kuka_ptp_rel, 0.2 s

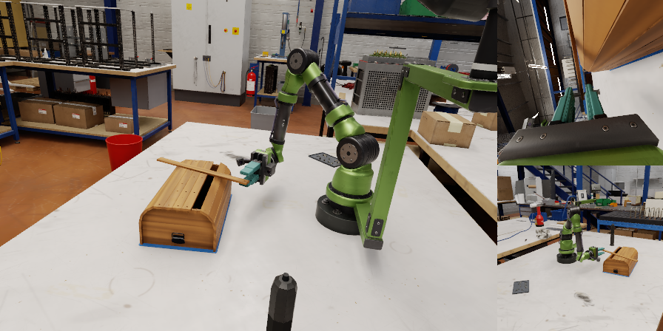R joints 40 42 7 134 38 104 61, 295 57 119, 28 96 -1, 2 -2 -100, 24. Camera 163 890 493, 14 -92 -37, -98 -18 7

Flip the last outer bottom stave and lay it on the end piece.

PTP_REL {A1 1.08, A2 -4.30, A3 -0.49, A4 -0.27, A5 -1.50, A6 -1.39, A7 -2.69}
